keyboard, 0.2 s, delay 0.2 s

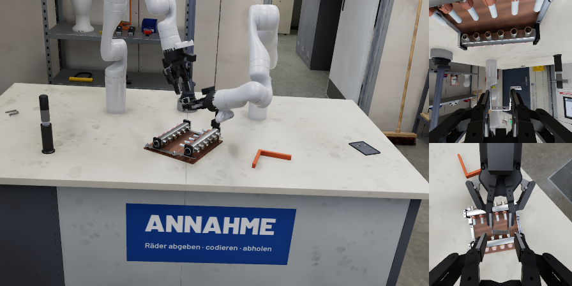R -84 557 1675, 30 93 -23, -61 0 -79, 48. L -47 615 1647, -74 37 57, -61 0 -79, 35. Camera 1566, 3 42 91, 100 -7 0

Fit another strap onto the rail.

R> d2 f9 s2 L> x10
